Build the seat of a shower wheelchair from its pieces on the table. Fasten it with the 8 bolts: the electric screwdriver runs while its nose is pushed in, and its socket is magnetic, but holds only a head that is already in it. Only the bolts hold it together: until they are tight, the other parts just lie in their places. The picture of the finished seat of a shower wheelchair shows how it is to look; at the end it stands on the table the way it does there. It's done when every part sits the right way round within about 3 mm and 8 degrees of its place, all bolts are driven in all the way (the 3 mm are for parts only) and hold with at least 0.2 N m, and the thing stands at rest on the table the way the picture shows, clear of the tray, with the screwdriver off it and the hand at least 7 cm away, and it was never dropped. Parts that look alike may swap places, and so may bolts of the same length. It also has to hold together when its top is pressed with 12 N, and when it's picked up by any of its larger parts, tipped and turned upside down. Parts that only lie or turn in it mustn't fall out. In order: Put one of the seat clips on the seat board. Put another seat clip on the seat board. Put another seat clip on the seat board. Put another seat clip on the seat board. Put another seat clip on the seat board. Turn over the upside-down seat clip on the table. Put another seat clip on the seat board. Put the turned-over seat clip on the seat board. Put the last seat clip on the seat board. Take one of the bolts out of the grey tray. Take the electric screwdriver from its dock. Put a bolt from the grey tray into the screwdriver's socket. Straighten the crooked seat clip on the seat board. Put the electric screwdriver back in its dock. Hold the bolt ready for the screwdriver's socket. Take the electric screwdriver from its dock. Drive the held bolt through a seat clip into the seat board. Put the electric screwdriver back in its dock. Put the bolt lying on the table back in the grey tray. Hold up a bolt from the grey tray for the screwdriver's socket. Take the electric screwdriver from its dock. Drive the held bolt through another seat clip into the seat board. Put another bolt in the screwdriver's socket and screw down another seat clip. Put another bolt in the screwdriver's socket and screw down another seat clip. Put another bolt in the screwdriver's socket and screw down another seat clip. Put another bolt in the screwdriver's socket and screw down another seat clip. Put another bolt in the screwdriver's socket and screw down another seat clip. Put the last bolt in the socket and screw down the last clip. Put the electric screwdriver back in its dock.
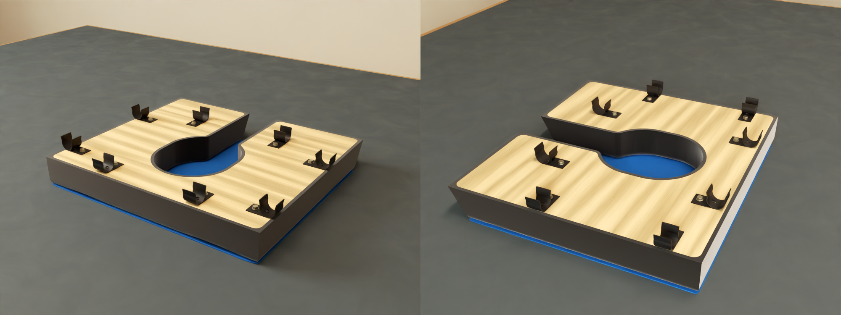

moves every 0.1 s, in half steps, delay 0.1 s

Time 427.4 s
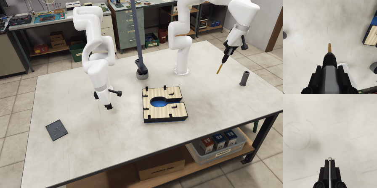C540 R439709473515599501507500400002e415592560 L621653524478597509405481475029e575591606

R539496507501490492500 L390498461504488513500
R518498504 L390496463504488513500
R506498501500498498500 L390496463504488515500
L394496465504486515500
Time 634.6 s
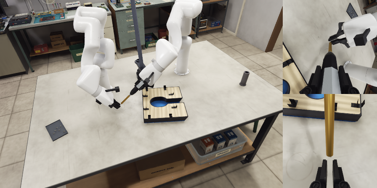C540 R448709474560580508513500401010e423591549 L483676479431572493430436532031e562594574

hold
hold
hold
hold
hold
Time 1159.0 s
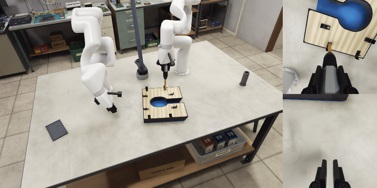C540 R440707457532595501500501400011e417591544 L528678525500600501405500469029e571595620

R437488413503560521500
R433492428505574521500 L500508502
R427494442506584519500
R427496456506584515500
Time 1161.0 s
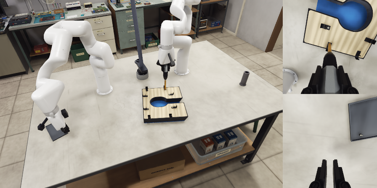C540 R377709428515599505471499596011e400598513 L528678525499600501405500469029e571595620

R469508508499584492500
R474510513499584494500
R480510515497584494500
R483512518497586494500
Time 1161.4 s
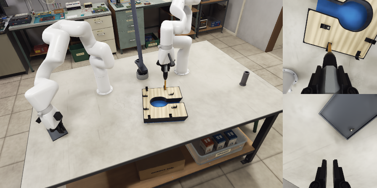C540 R371710430520598494530499595011e401597516 L528679525500600501405500469029e571595620

R483516524497586494500
R487516522495584495500
R489518525494584497500
R489518525494584499500 L500508500
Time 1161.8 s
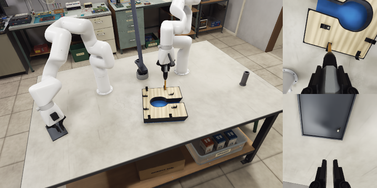C540 R367713434517597480579499561011e403595521 L528679525500600501405500469029e571595620

R486518530494588499500
R488518529494582499500
R489524525496574499500
R492532517496560501500
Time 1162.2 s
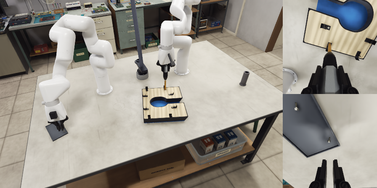C540 R364718441501595470600499500011e405594523 L528679525500600501405500469029e571595620

R495536507498536502500
R498532502
hold
R500506500
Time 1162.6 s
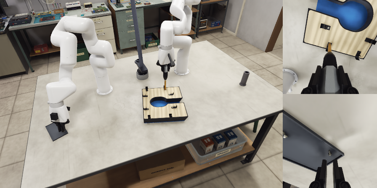C540 R363724442495595470599500484011e404596519 L528679525500600501405500469029e571595620

hold
hold
hold
hold
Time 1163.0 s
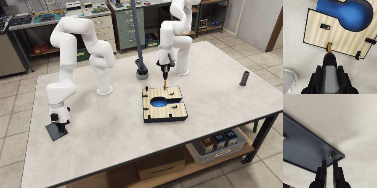C540 R363724442495595470599500484011e404596519 L528679525500600501405500469029e571595620

hold
hold
hold
hold
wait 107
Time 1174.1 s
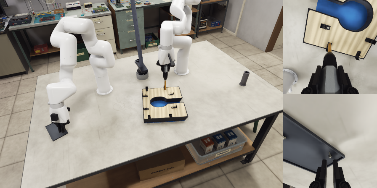C540 R364724442495595470599500484011e404596519 L528679525500600501405500469029e571595620

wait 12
R500502500500502500500
R500506498500506500500
R500510498500508500500
R500510500500506500500
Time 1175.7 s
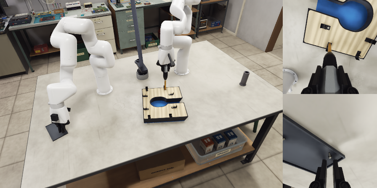C540 R363725441494595470598500480011e404596517 L528679525500600501405500469029e571595620

R500508500500504500500
R500506500
R500508500
R500506500
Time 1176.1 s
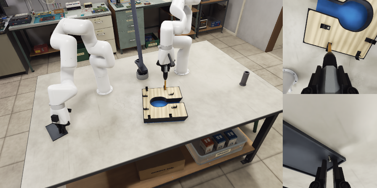C540 R364727441494595470598500479011e404597516 L528679525500600501405500469029e571595620

R500504500
hold
R500502500
hold
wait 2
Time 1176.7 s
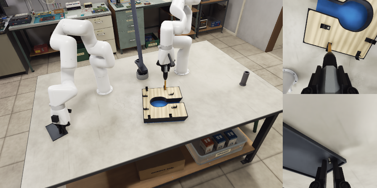C540 R363727441494595470598500479011e403597516 L528679525500600501405500469029e571595620

hold
hold
hold
hold
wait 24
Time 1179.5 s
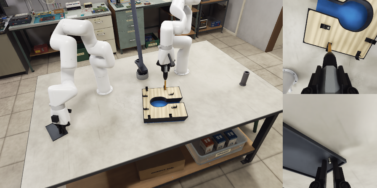C540 R363727441494595470598500479011e403597516 L528679525500600501405500469029e571595620

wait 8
R500500500500500500503
R500500500500500500497
hold
hold
R502500500500500500496
R500500500
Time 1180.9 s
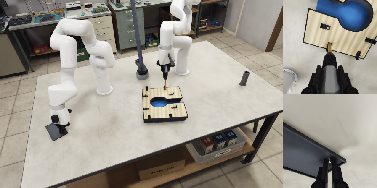C540 R363727441494595470598500479007e403597516 L528679525500600501405500469029e571595620

hold
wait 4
R500500500500500500503
R500500500500500500503
R500500500500500500503
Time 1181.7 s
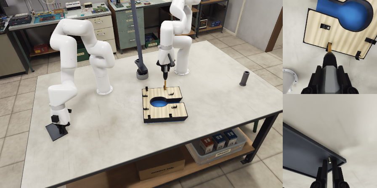C540 R363727441494595470598500479011e403597516 L528679525500600501405500469029e571595620

R500500500500500500497
hold
hold
hold
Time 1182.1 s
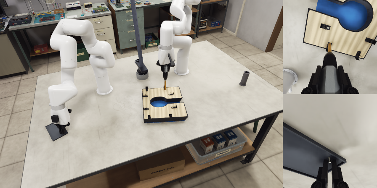C540 R363727441494595470598500479007e403597516 L528679525500600501405500469029e571595620

R500500500500500500497
hold
hold
hold
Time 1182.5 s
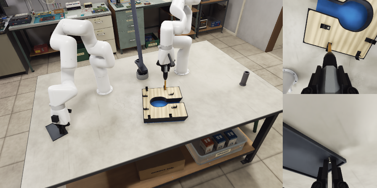C540 R363727441494595470598500479006e403597516 L528679525500600501405500469029e571595620

hold
hold
hold
hold
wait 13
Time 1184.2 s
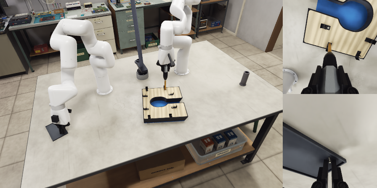C540 R363727441494595470598500479006e403597516 L528679525500600501405500469029e571595620

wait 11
R496492499
R492478499
R477474491
R462484483
R460500482
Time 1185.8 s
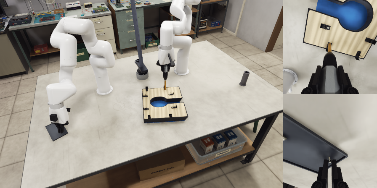C540 R361723440494595470598500479006e404596517 L528679525500600501405500469029e571595620

R475508491
R494514497e483506492
R498510500
R498508500
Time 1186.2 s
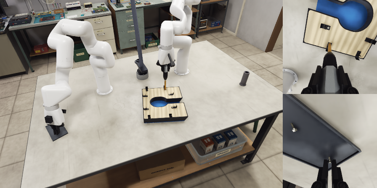C540 R356725438494595470598500479006e401598515 L528679525500600501405500469029e571595620

R502508498
R500506500
R500504500500500500505
R502504498
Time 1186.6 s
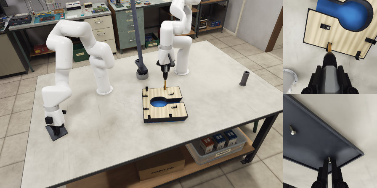C540 R356726438494595470598500479006e400598514 L528679525500600501405500469029e571595620

hold
hold
hold
hold
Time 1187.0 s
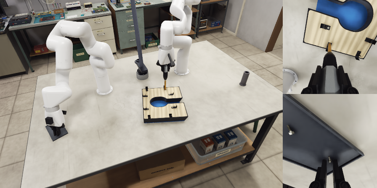C540 R356727438494595470598500479011e400598513 L528679525500600501405500469029e571595620

hold
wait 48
R500492502500496500500
R499478504500492500503
R497470508500476500500
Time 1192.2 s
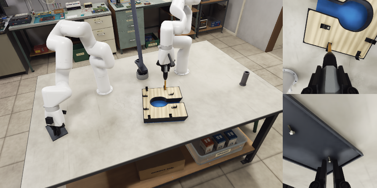C540 R356725439495595470598500482011e401598515 L528679525500600501405500469029e571595620

R498476512504450499500
R496484516506430499500
R496482514506420501494
R496484516506418501500
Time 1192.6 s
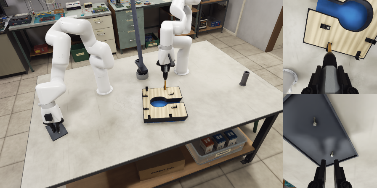C540 R356721441507596473597500524014e399596520 L528679525500600501405500469029e571595620

R492482515506416503500
R494486517506418503500
R493488519506416503500
R493488519506416503500
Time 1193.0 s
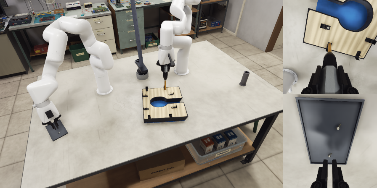C540 R355718445517597484567500574008e397596520 L528679525500600501405500469029e571595620

R495490520505418505500
R496490518503418506500
R494494517503418506500
R491496519501418506500
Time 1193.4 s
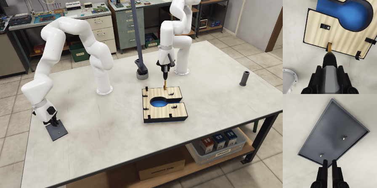C540 R353716449518598499508500600008e396597520 L528679525500600501405500469029e571595620

R493496519501418504500
R493498519499416506500
R490500517499418506500
R494504517497418506500
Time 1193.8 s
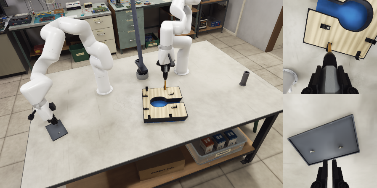C540 R352716453514599507457500590008e396597520 L528679525500600501405500469029e571595620

R494504517497418506500
R493506519495418505500
R491508521495420503500
R491510523495418503500
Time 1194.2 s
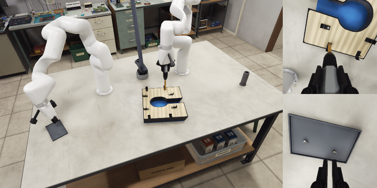C540 R350717457506599509414500552008e397596522 L528679525500600501405500469029e571595620

R491510521494416503500
R492514517494422501500
R494522515496436499500
R501528510496456499500
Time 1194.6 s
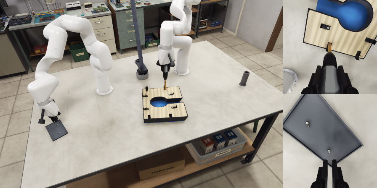C540 R349720460501600507400501500008e397595524 L528679525500600501405500469029e571595620

R499530506498480502500
R497522504
R500512500
hold
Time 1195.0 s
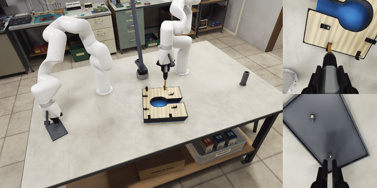C540 R348724461499600506400500491008e396596523 L528679525500600501405500469029e571595620

hold
hold
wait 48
R500502500
R500506502500498500500
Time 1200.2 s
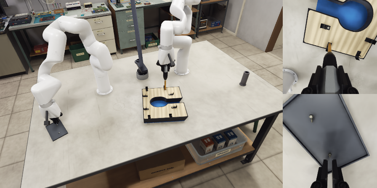C540 R348725461499600506400500491008e396596522 L528679525500600501405500469029e571595620

R500510502500496500500
R498510502
R498510500500498500500e488504498
R498510500
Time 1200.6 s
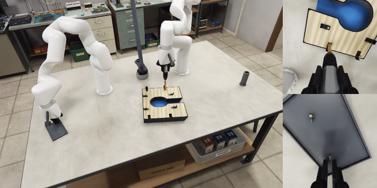C540 R348727462499600506401500489008e394597522 L528679525500600501405500469029e571595620

R500510500
R500508500
R500504502
hold
